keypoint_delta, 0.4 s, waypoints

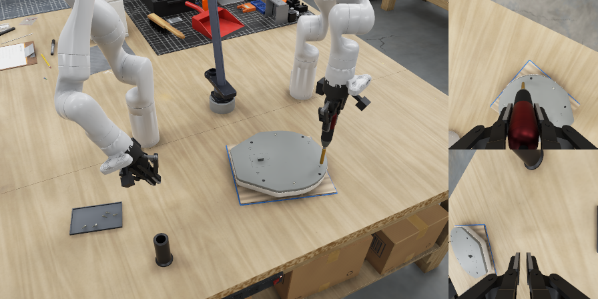R -205 856 820, 47 88 9, -88 48 -1, 10. L 306 750 946, 1 100 -1, -65 0 -76, 34. Camera 1741, 0 67 74, 100 0 0

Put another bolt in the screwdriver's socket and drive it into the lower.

R465511497496504476500500502 L500499500509500511491500489
